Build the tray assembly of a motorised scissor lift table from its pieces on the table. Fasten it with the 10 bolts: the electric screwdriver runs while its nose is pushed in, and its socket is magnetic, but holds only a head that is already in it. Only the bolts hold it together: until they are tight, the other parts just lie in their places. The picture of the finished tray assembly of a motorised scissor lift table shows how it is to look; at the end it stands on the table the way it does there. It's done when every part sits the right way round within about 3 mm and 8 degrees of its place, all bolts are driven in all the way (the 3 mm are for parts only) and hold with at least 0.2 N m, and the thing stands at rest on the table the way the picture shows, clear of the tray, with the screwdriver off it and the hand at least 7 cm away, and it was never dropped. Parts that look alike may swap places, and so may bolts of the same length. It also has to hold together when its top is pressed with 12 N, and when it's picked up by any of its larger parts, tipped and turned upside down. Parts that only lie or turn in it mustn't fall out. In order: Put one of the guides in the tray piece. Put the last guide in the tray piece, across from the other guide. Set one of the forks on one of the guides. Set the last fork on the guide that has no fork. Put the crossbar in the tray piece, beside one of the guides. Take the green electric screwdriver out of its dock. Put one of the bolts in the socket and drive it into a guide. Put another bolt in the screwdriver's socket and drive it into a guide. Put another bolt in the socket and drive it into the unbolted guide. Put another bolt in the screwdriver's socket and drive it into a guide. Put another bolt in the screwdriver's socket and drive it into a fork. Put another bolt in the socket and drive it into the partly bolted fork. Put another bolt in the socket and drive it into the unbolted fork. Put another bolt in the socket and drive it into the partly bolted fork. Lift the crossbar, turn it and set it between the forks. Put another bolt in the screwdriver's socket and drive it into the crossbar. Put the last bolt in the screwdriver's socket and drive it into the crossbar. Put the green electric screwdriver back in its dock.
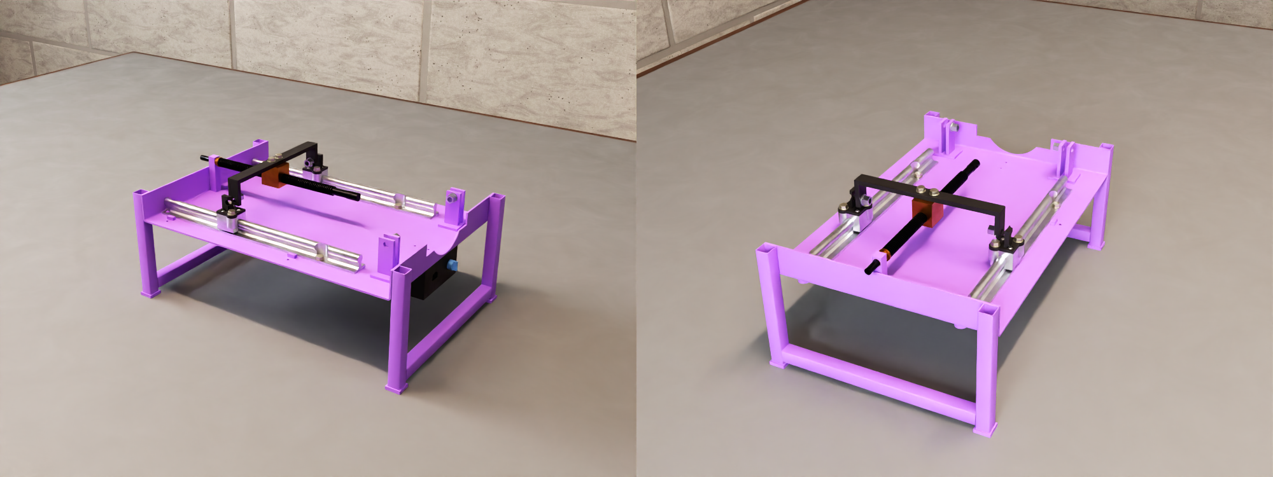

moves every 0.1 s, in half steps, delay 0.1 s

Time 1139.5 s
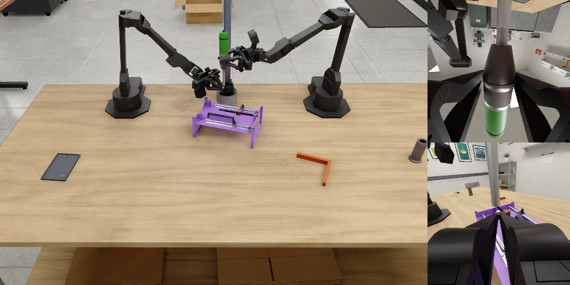C539 R506696580570512429428504430002 L505665578404496471529497404036

hold
hold
hold
R504480500
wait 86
L502464500
L498472498498500508500
L496478498
L496484498
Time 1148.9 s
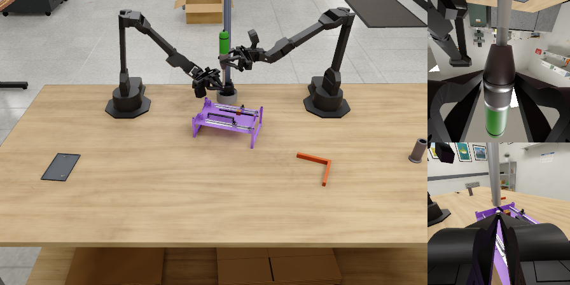C539 R506696580570512429428504430002 L505665578404496471529497404036

L496482498
hold
L500472498
L504464500
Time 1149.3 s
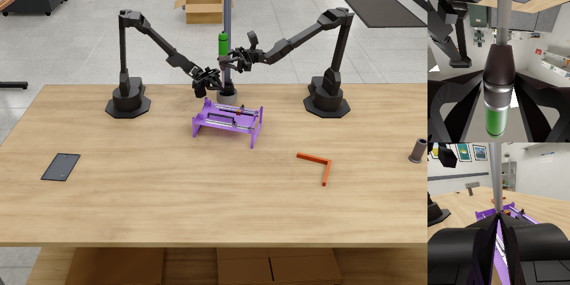C539 R506696580570512429428504430002 L504666578404495472529497404036

L504462500
L506460500
hold
hold
hold
